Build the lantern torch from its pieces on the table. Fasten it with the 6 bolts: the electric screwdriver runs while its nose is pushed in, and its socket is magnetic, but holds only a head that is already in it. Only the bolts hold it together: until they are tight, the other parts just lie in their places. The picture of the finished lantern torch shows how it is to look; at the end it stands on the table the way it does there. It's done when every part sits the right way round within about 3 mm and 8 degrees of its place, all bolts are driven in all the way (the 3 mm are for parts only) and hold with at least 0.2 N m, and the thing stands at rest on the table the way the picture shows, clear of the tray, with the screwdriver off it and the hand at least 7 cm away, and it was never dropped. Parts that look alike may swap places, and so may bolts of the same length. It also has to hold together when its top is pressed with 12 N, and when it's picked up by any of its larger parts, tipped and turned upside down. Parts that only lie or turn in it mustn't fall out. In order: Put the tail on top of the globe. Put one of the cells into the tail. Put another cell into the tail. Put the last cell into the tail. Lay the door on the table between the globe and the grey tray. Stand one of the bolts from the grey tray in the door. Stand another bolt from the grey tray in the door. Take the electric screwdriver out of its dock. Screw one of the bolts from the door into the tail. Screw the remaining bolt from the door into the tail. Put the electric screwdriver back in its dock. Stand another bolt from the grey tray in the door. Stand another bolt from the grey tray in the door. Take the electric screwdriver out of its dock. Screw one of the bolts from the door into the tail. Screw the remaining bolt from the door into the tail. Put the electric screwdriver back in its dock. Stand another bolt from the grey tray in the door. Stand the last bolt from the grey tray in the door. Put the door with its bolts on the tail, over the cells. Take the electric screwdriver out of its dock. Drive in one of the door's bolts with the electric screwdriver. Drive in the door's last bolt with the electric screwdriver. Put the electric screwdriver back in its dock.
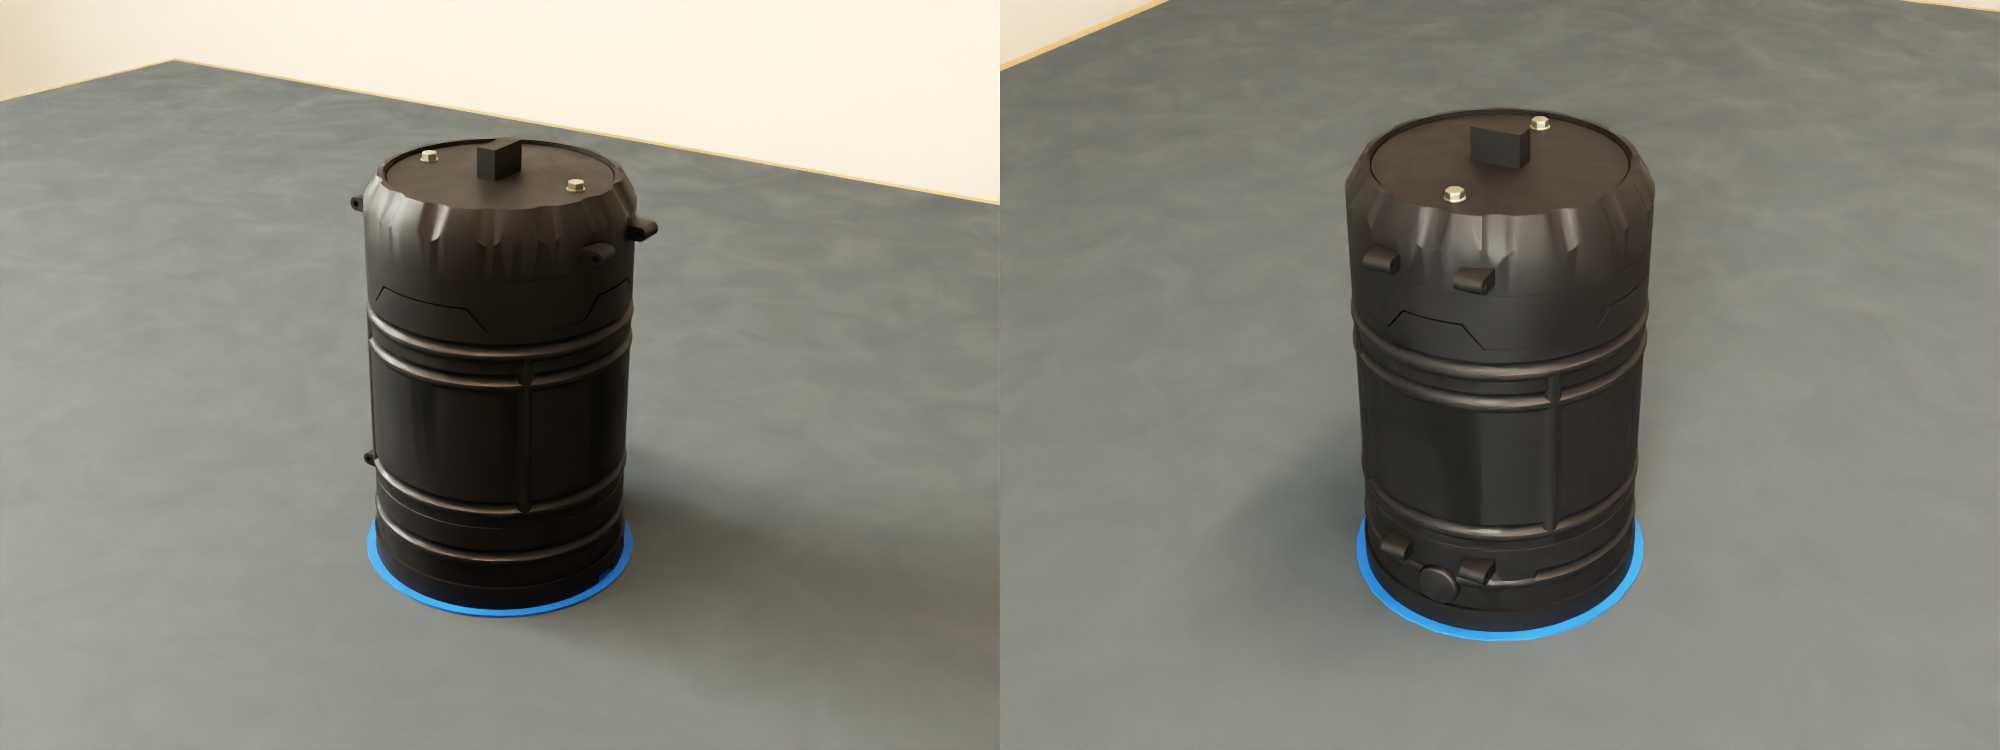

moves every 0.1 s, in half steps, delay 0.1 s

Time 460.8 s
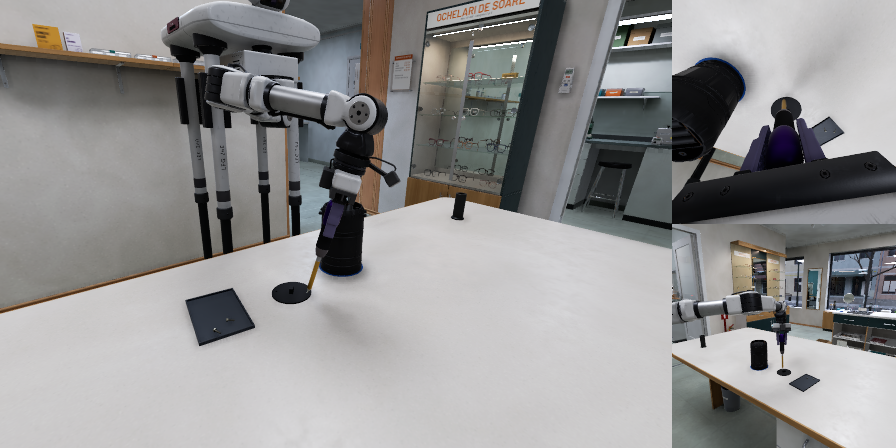C520 R500559398470595503501503400035e442491445

R499512498
R497512500
hold
R502508499
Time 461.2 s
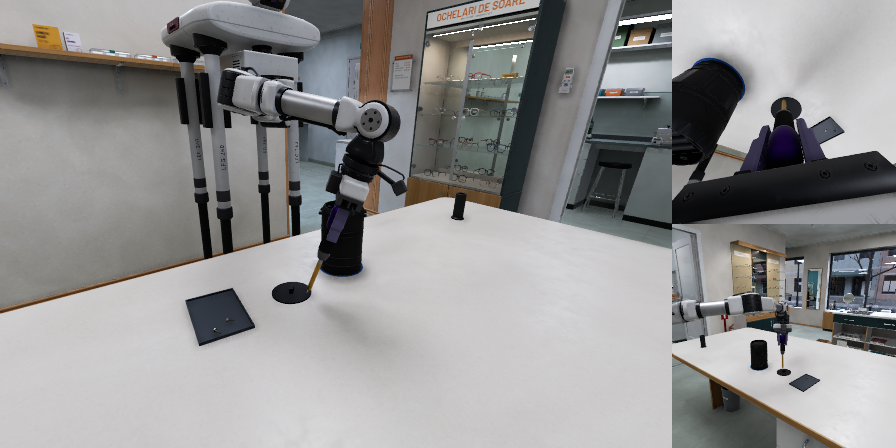C520 R501560397467594505500506400035e446492445

hold
hold
R500504497
R500498497
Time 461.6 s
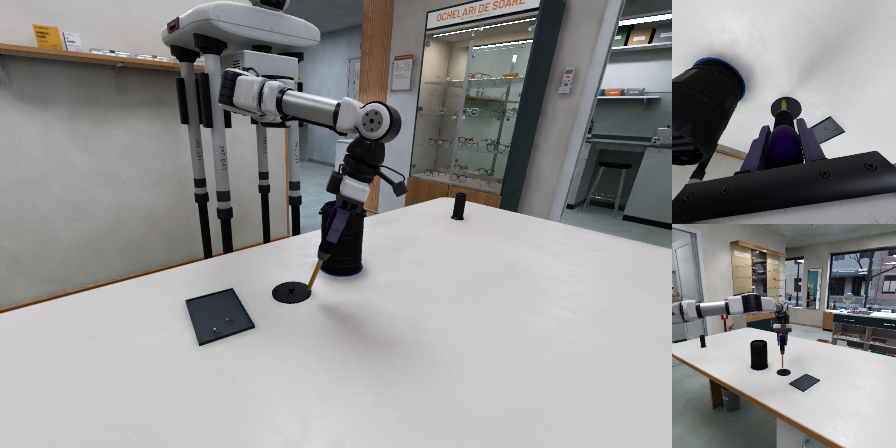C520 R501560397466594506500506400035e446492445

R502494499
R503490497
R506484498
R506480498
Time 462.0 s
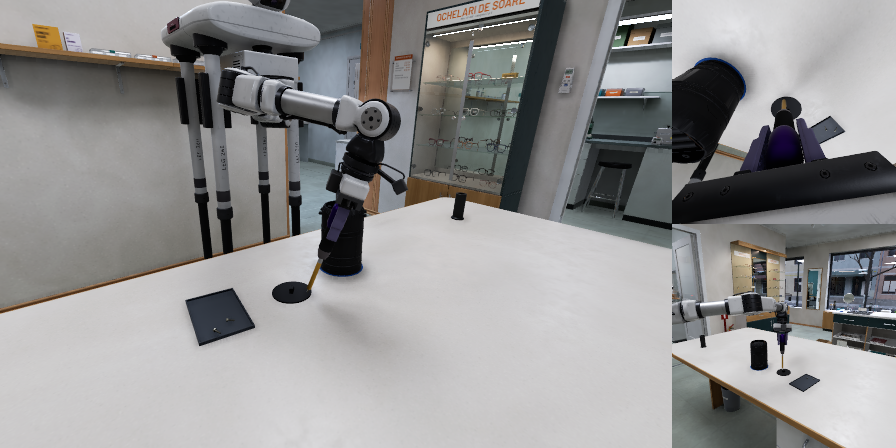C520 R501559397468595505500506400035e445491445

R503484500
hold
hold
R500498500
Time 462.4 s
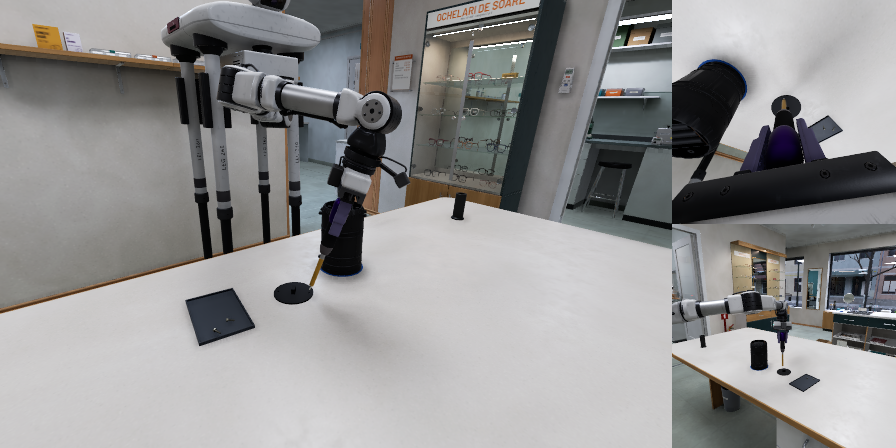C520 R502557397468595505500505400035e446490445

hold
hold
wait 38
R503490500500496500500
R507474499503488497500
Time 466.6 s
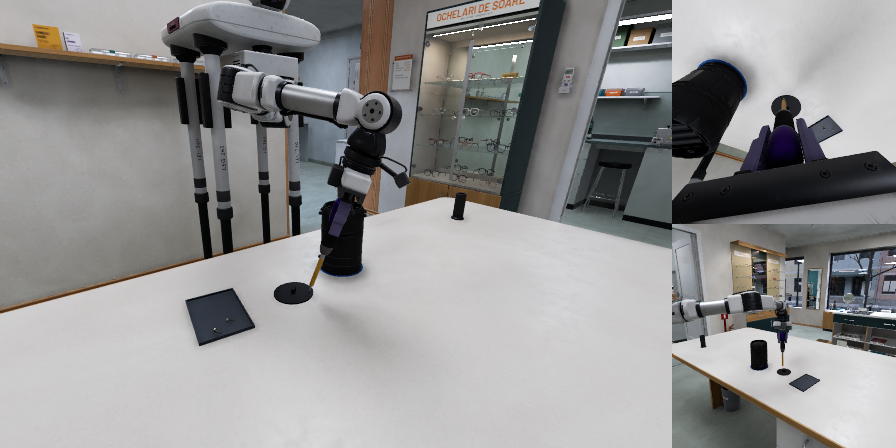C520 R502557397468595505500505400035e446490445

R512448505508476494500
R508422519511464488500
R503400531511456485500
R500392540511452485500
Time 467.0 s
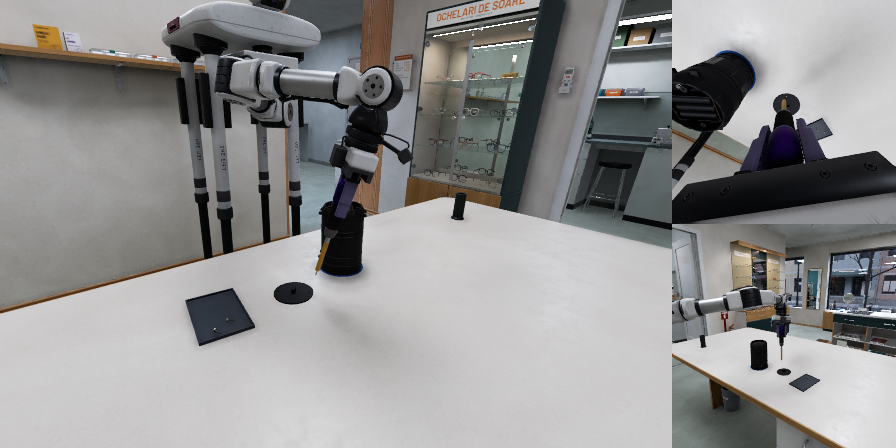C520 R503545399473596504520510402035e444486446

R499390543511450485500
R498394544508448485500
R496398548508446485500
R495406562508442485500
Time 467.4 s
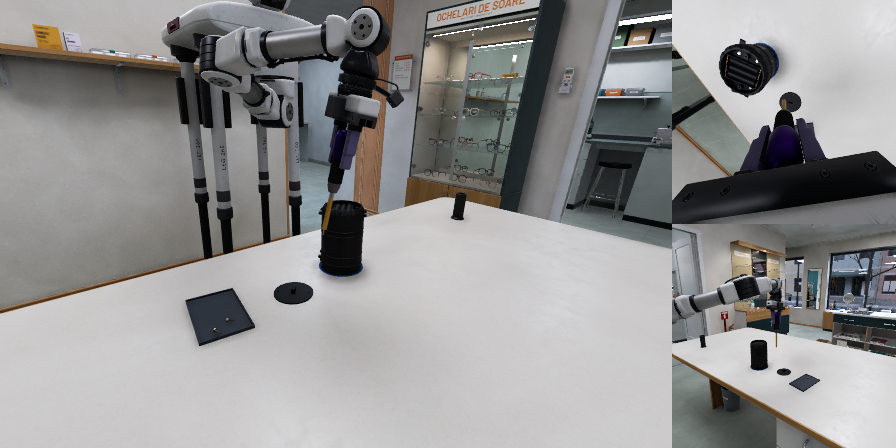C520 R503523408482598502554511417035e435476449

R495420575507442484500
R493446593504442483500
R490470603503444485500
R489490604502450487500
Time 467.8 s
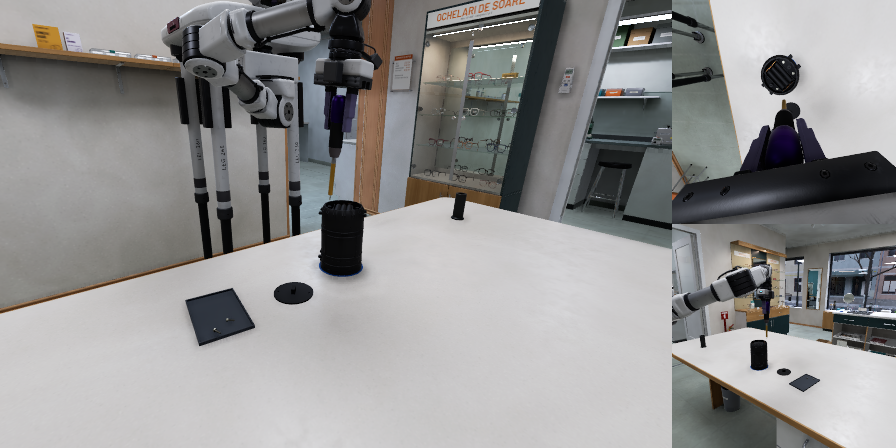C520 R501509427494600500586505450035e421471454

R493506587502460490500
R496528551502478496500
R498536520502492499500
R500526503
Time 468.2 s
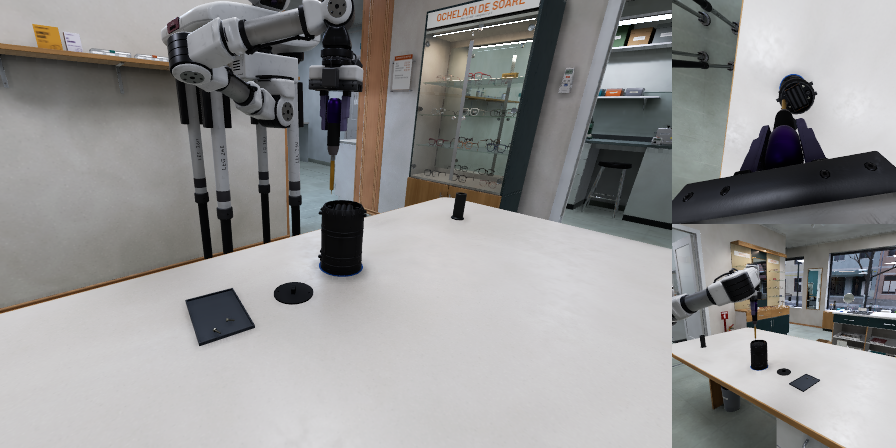C520 R500513439498600500594501467035e415475456

hold
hold
hold
hold
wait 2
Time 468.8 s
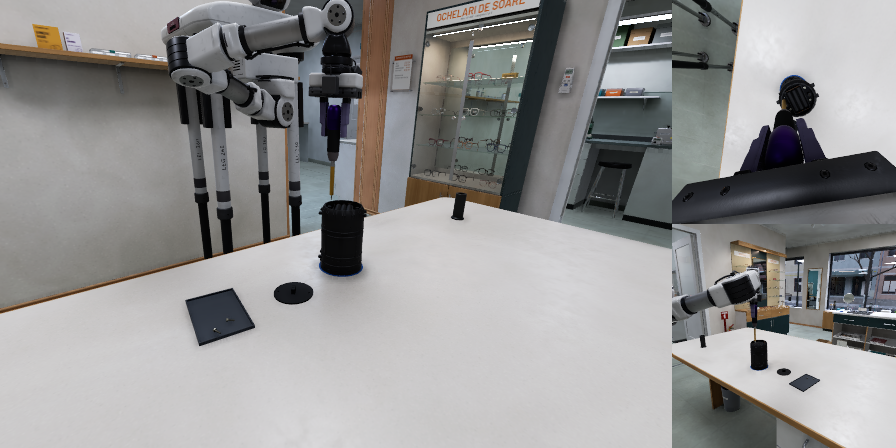C520 R500514439499600500594501467035e414476455

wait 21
R500500500
R502504499
R502512499
R500520500
R500522500
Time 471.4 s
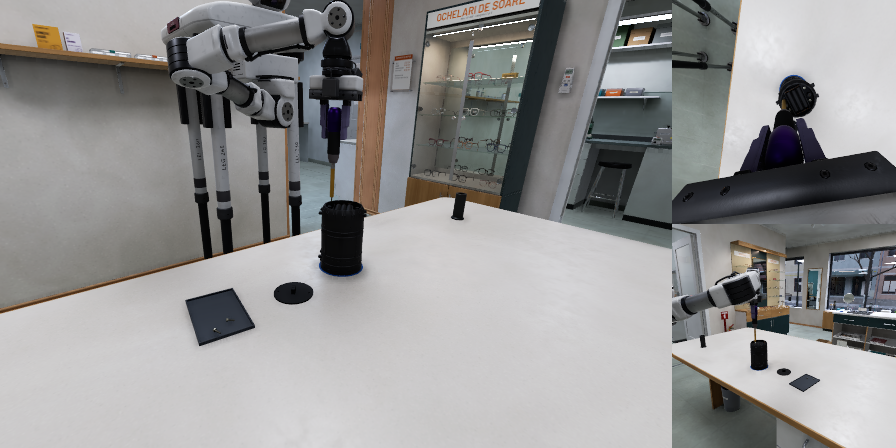C520 R500516439499600500594501467035e414477455

R500520500
R500514500
R497510500
R499506498
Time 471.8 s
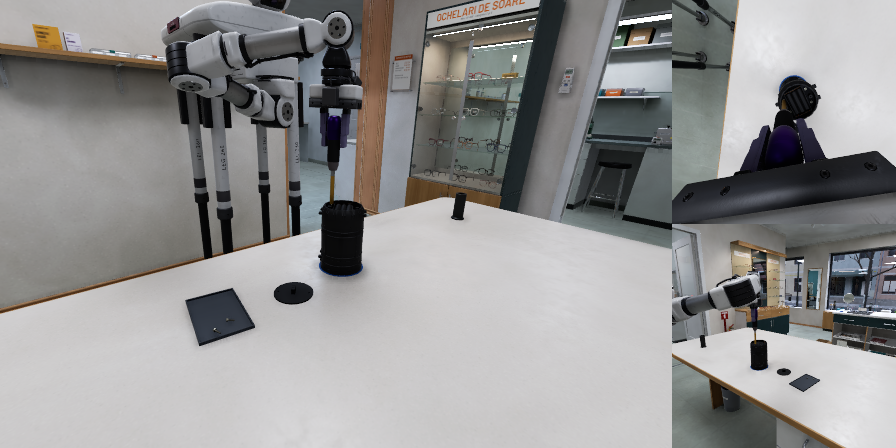C520 R500520439499600500594501467035e414479455

R499506498
R500506500
R500510500
R500512500
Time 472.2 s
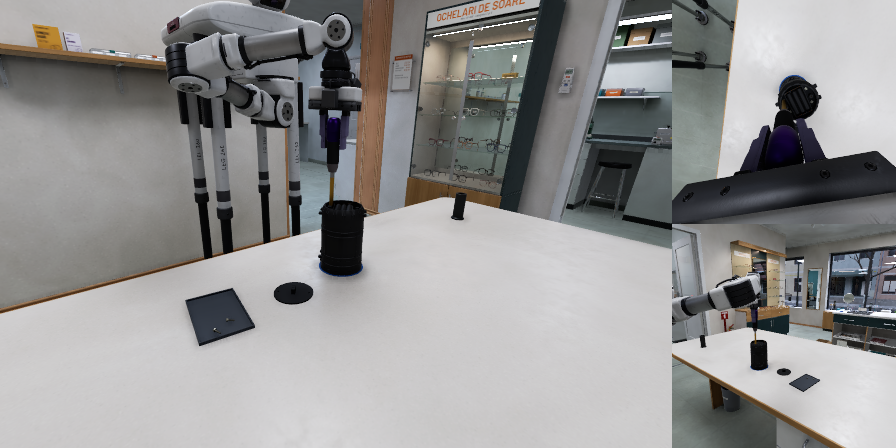C520 R500521439499600500594501467035e413480455

R500512500
hold
hold
hold
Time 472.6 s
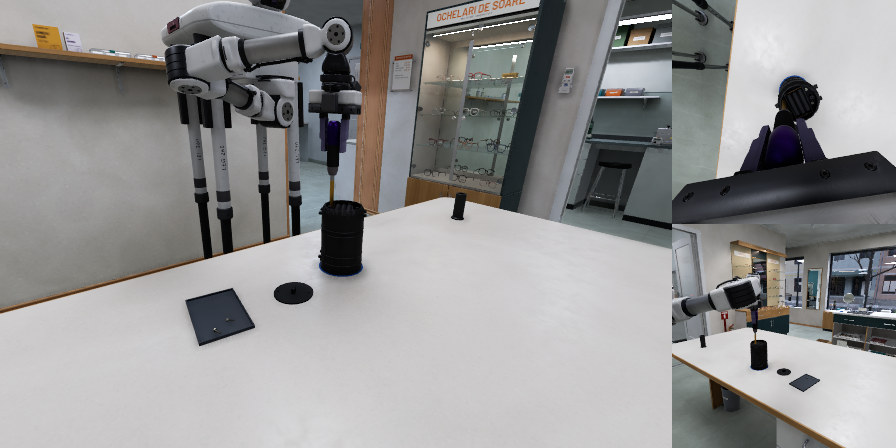C520 R500523439499600500594501467035e413480455

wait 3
R500504500
R500506500
R500510500
R500510500
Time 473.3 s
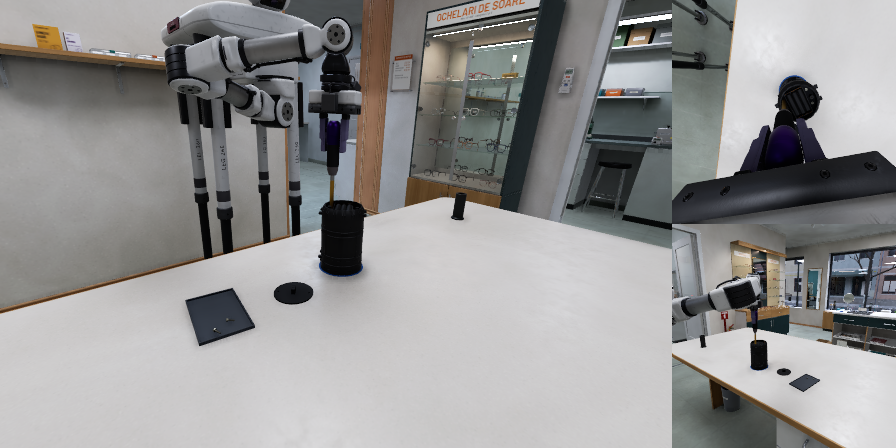C520 R500523439499600500594501467035e413480455

R500510500
R500510500
hold
hold
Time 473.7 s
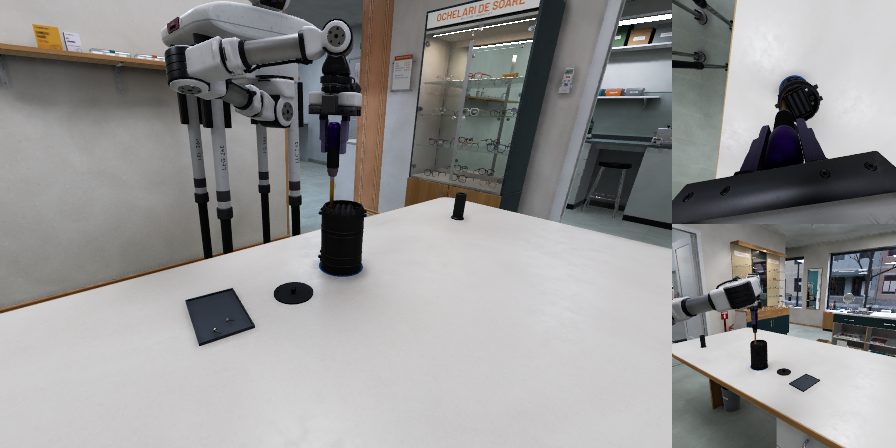C520 R500524439499600500594501467035e413481455

R499508498
R499510498
hold
hold
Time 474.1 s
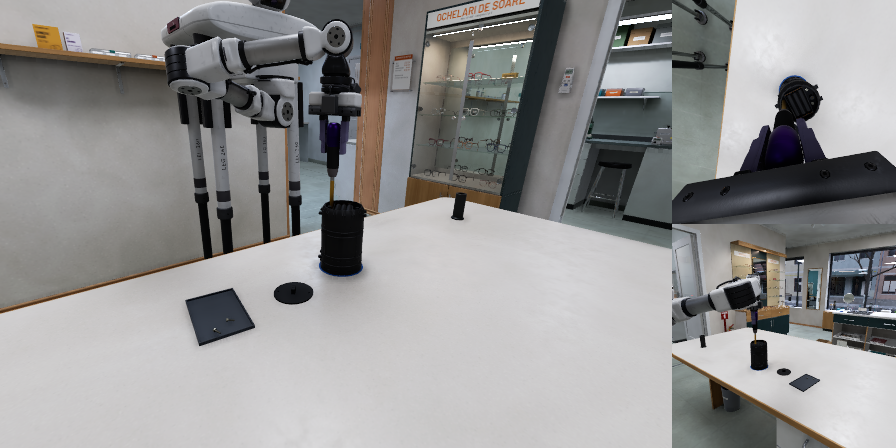C520 R500524439499600500594501467035e413481454

hold
hold
R499510498
hold
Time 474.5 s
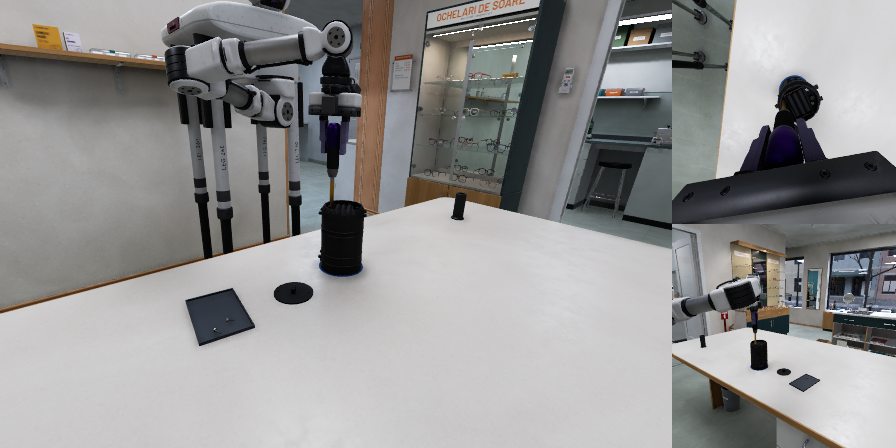C520 R500524439499600500594501467035e413481454

hold
hold
R499510498
hold
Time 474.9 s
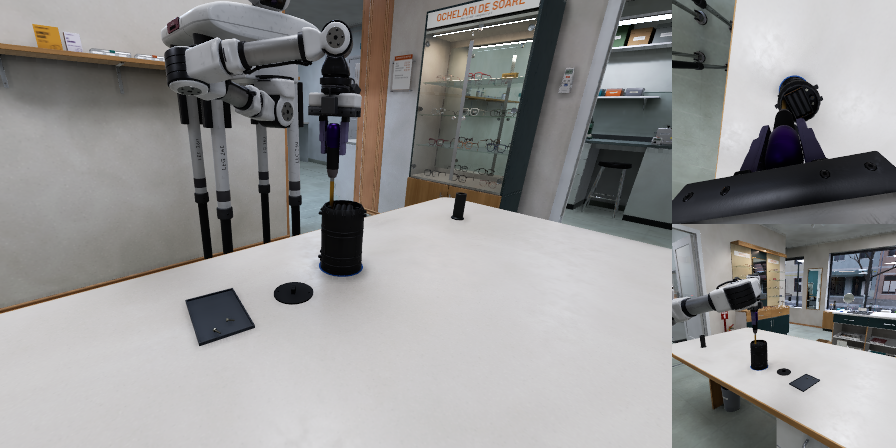C520 R500524439499600500594501467035e413481454

R499510498500500500500
hold
R500510500
hold
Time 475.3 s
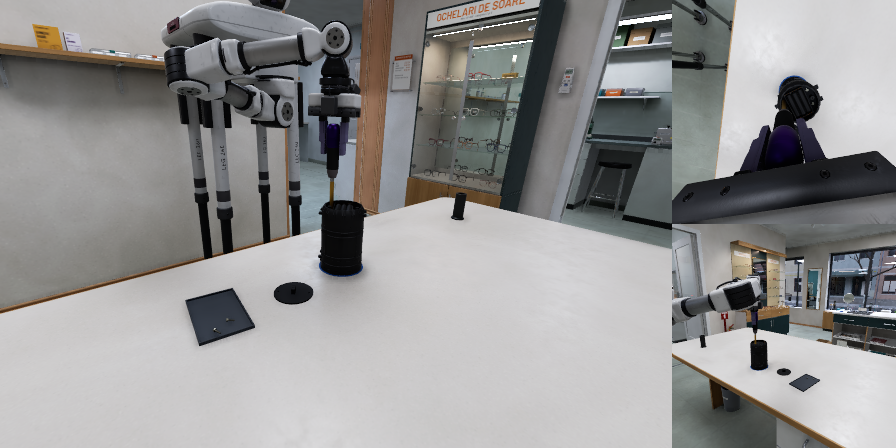C520 R500524439499600500594501467035e413481455

R500510500
hold
hold
hold
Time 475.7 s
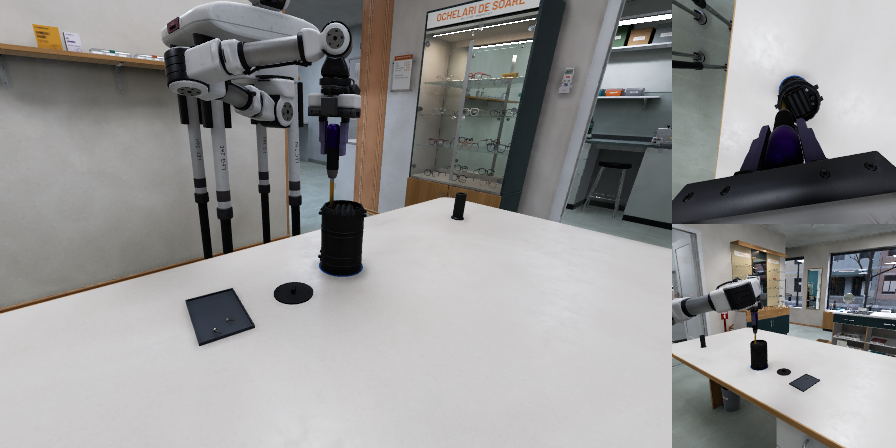C520 R500525439499600500594501467035e413481455

hold
hold
hold
hold
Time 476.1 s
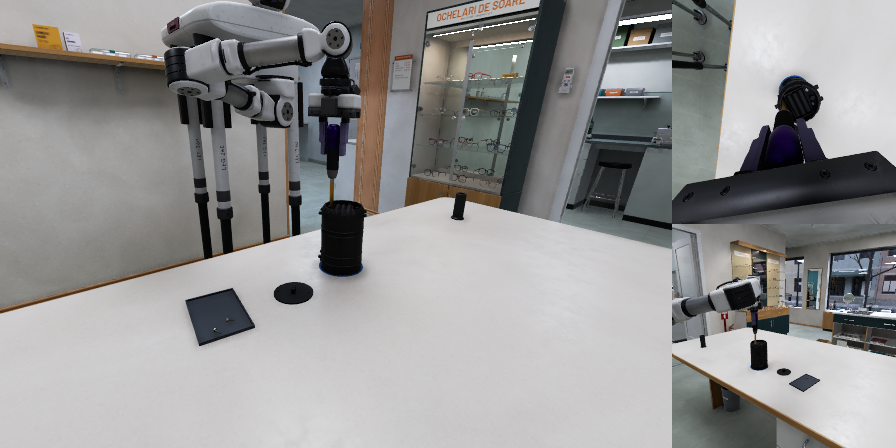C520 R500525439499600500594501467035e413481455

hold
hold
hold
hold
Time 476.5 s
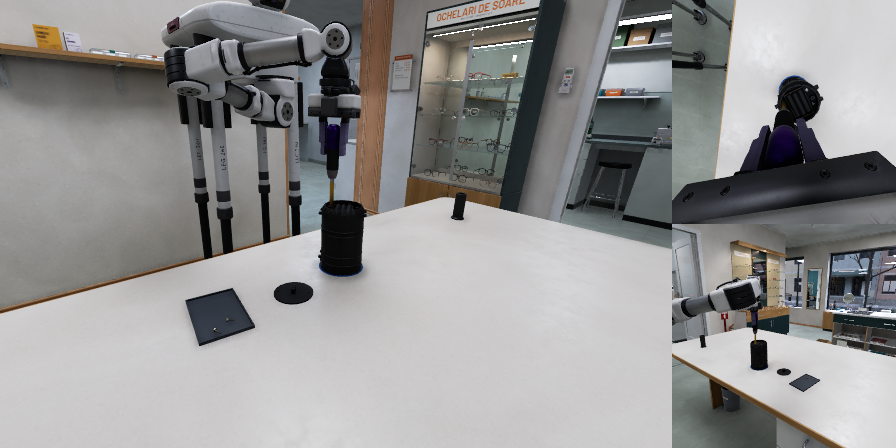C520 R500525439499600500595501468035e413482455

hold
hold
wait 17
R500494500
R502476499
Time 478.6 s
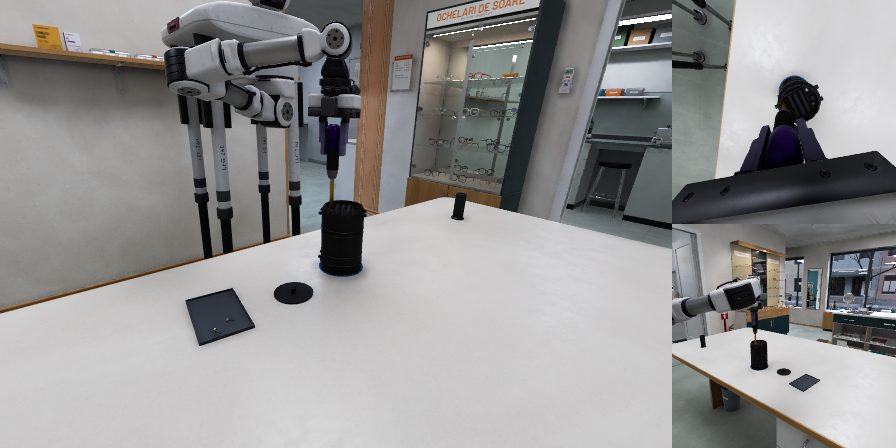C520 R500525439499600500594501467035e413482455

R508458506
R520438514
R539430533
R557432549
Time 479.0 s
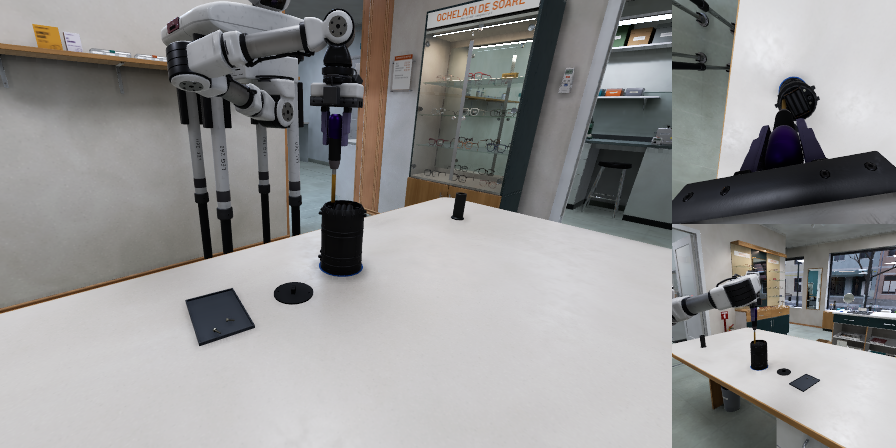C520 R502517440499600500594501467035e415477455

R570444561
R580456566
R582468569
R585478569
